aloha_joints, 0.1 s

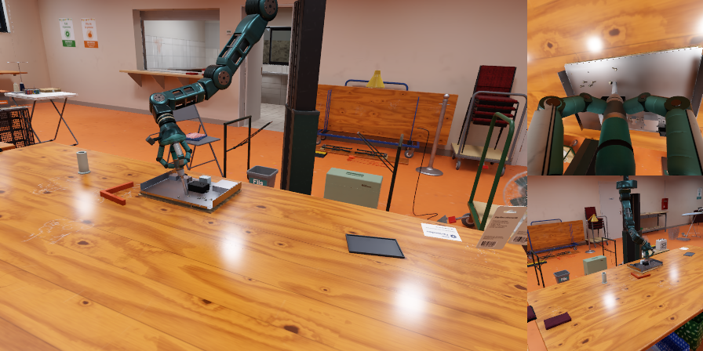R joints -33 31 45 54 -79 93, 385 342 113, -23 13 -97, 34 -92 -20, 24, tips 0 -21 135, 18 10 134, -17 10 134. Torso joints 816. Base. Camera 231 1474 494, -12 -93 -34, -99 11 5
[-0.576, 0.549, 0.787, 0.936, -1.383, 1.625, 0.16, 0.000, -0.021, 0.135, 0.018, 0.010, 0.134, -0.017, 0.010, 0.134, 0.816, 0.000, 0.000, 0.000]

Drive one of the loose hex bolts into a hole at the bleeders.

[-0.577, 0.548, 0.790, 0.933, -1.383, 1.627, 0.06, 0.000, -0.009, 0.126, 0.003, -0.007, 0.117, -0.009, 0.008, 0.129, 0.816, 0.000, 0.000, 0.000]
